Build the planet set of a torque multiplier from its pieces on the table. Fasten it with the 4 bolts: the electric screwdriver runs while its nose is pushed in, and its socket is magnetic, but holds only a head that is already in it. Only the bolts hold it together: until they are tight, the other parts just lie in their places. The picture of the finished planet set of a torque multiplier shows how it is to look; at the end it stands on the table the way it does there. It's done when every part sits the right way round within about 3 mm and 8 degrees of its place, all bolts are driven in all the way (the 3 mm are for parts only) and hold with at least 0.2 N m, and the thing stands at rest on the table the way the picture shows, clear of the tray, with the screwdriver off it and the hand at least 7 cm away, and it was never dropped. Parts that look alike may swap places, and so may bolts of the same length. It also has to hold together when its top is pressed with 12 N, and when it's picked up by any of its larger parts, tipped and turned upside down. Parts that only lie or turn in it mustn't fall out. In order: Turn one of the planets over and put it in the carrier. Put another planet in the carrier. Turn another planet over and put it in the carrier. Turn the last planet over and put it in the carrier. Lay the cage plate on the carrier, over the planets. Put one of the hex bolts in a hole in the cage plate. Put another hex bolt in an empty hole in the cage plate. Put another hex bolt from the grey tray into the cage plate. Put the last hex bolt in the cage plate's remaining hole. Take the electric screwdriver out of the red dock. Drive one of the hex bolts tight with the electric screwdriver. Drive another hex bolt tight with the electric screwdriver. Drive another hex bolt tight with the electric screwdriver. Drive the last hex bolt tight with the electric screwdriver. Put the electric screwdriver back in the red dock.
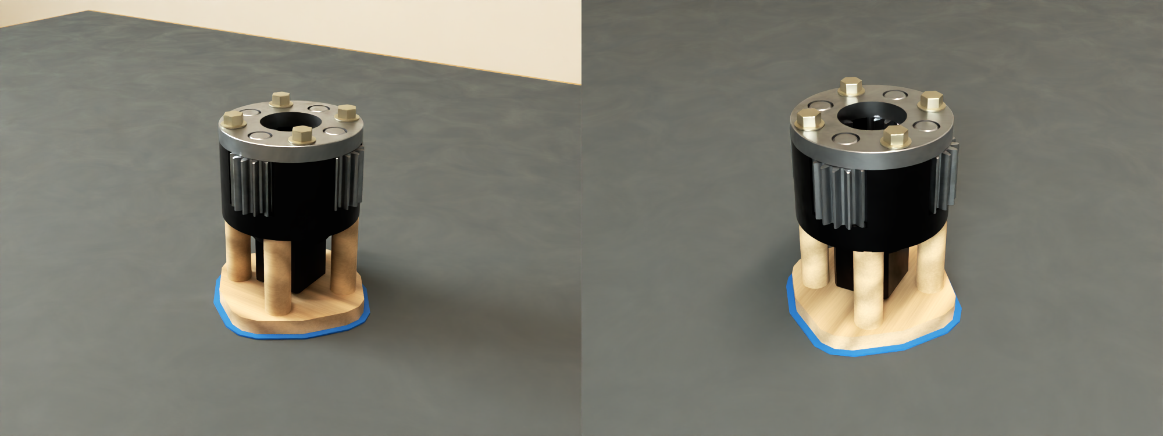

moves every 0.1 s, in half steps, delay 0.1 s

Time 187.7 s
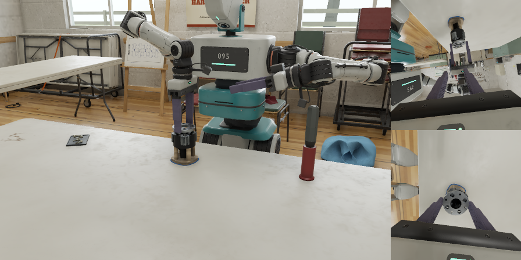C519 R486595540499600499458499409080e440509596 L528557529413526542457500410050e646548545

R500510500
R500510500
R500512500
R500510500
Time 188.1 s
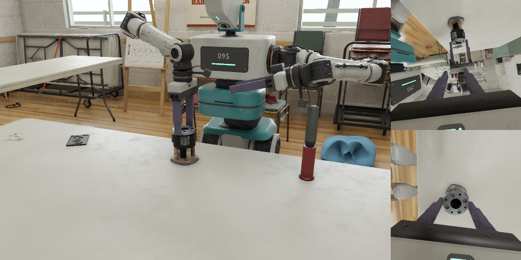C519 R486598540500600499458499409080e439511595 L528557529413526542457500410050e646548545

R500506500
hold
hold
hold
hold
hold
hold
hold
hold
hold
hold
hold
hold
hold
hold
hold
hold
hold
hold
hold
R500506500500500500500
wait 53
R500506500500500500514
hold
hold
